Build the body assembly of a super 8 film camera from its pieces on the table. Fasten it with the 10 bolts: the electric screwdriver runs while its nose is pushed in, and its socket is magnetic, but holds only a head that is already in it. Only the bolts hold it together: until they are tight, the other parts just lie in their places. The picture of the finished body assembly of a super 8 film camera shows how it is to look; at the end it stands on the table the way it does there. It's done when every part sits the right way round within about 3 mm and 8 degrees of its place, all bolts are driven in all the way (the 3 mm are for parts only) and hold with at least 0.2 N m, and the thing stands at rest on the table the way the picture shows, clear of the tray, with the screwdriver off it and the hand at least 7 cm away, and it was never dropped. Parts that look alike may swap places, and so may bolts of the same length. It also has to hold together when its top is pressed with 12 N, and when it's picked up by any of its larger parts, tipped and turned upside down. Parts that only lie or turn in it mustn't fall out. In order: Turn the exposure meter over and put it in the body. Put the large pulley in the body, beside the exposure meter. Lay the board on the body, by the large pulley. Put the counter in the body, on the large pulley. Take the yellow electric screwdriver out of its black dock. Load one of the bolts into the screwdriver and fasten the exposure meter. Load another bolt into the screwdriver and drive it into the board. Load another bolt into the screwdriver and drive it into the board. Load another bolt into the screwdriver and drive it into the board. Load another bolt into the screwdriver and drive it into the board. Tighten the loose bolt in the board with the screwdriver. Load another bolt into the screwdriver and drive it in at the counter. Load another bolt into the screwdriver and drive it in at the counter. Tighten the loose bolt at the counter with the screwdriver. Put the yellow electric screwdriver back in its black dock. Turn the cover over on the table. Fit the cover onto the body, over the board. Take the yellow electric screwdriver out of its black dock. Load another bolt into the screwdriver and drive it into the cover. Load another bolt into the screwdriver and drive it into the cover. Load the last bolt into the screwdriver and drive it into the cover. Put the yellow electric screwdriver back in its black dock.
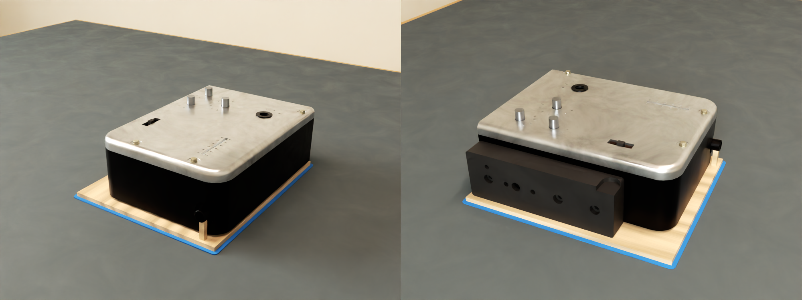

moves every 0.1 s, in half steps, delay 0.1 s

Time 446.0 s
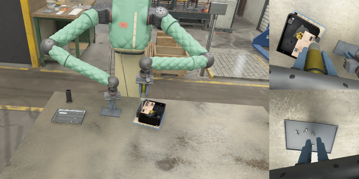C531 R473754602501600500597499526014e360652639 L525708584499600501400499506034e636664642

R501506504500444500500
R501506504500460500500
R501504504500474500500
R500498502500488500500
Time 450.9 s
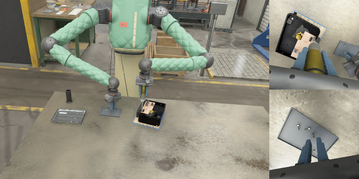C531 R473755602501600500579499561014e363648636 L525710584499600501400499506034e636664642

L500504502
L500504502
hold
L500504502
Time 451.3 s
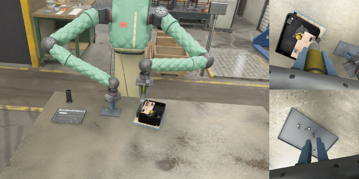C531 R473755602501600500579499561014e363648636 L525710584499600501400499506034e636664642

L500504502
hold
L500506502
hold
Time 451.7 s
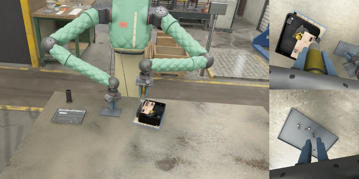C531 R473755602501600500579499561014e363648636 L526711584499600501400499506034e636665643

hold
hold
hold
hold
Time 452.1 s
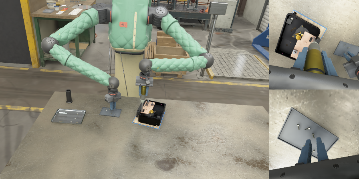C531 R473755602501600500579499561014e363648636 L526711584499600501400499506034e636665643

L500504502
L500506502
hold
hold
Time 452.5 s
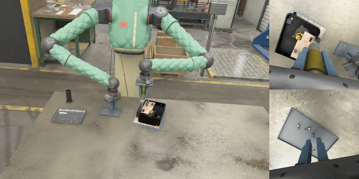C531 R473755602501600500579499561014e363648636 L526711584499600501400498506034e636665643

hold
hold
hold
L500506502
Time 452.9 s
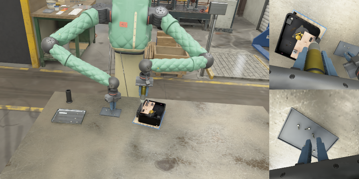C531 R473755602501600500579499561014e363648636 L526711584499600501400498506034e636665643

hold
hold
hold
hold
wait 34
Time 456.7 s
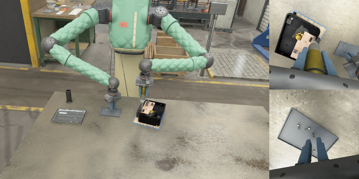C531 R473755602501600500579499561014e363648636 L526711584499600501400499506034e636665643

hold
hold
hold
hold
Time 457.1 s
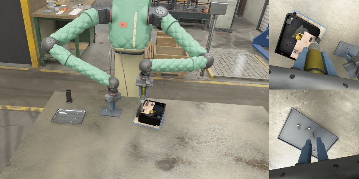C531 R473755602501600500579499561014e363648636 L526711584499600501400499506034e636665643

hold
hold
hold
hold
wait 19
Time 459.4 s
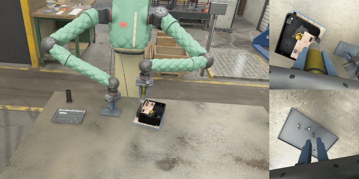C531 R473755602501600500579499561014e363648636 L526711584499600501400499506034e636665643

hold
hold
hold
hold
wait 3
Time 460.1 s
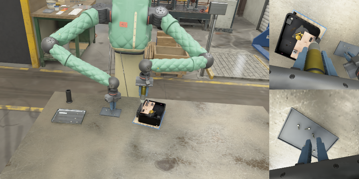C531 R473755602501600500579499561014e363648636 L526711584499600501400499506034e636665643

hold
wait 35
R500500502500500500496 L500502502
R500504502500498500500 L500498502
R500510500500496500495 L498492502
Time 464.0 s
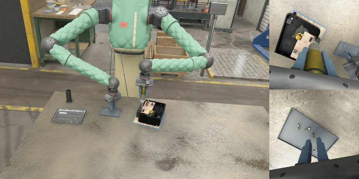C531 R473756602501600500579499561014e363648636 L526711584499600501400499506034e636665643

R500516500500494500500 L498482502
R502518502 L497472504
R500514502500496500500 L499458504
R499508504 L499462504
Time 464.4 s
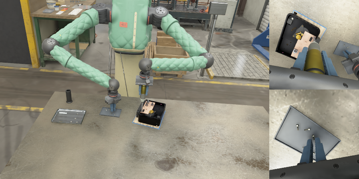C531 R474759602501600501577499564008e364650636 L525709584499600501400499506034e636664642

R499506504 L500472502
R499504504 L500482502
R497502504
L498494502
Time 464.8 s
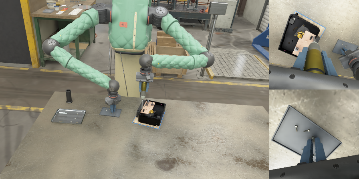C531 R474761602501600501576499564008e364651636 L526703584499600501400499506034e636662641

hold
R500500502500500500492
hold
hold
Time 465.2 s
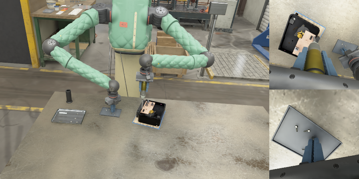C531 R474761602501600501576499564002e364651636 L525703584499600501400499506034e636662641

hold
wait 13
L495494503
R500494500500502498500 L487492508
R497486493501504496500 L471490513
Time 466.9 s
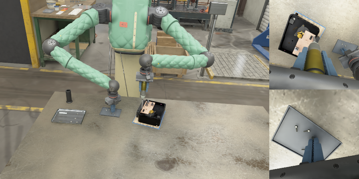C531 R474761602501600501576499564002e364651636 L525703584499600501400499506034e636662641

R493476479501512492500 L451488524
R489470460500524486500 L431486535
R484466440502536476500 L416482543e439512463
R478468425505544470500 L407482545
